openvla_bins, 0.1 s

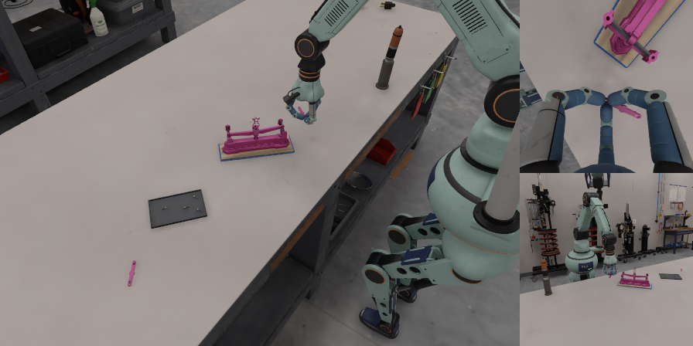R 140 -164 1207, 1 72 69, -27 -67 70, 6, tips 0 -11 132, 9 6 131, -10 6 131. Base. Camera 836, -1 -69 -73

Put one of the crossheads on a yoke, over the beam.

126 133 117 126 133 131 0 128 128 128 128 128 128 128 128 128 128 128 128
